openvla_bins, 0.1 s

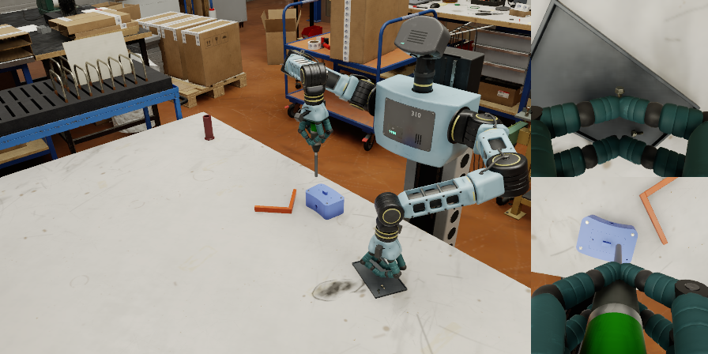R 161 -118 1492, 8 85 52, -75 -29 59, 0, tips 20 -5 125, 19 5 126, -19 11 128, -19 -15 130. L 328 274 1290, 5 87 49, 78 27 -56, 0, tips 19 5 108, 19 -5 108, -19 -5 109, -19 5 108. Base. Camera 929, -6 -86 -51

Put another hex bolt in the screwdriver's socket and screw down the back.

128 128 128 128 128 128 0 128 128 128 128 128 128 128 128 128 128 128 128 128 126 127 128 138 136 0 128 128 128 128 128 128 128 128 128 128 128 128 128 128 128
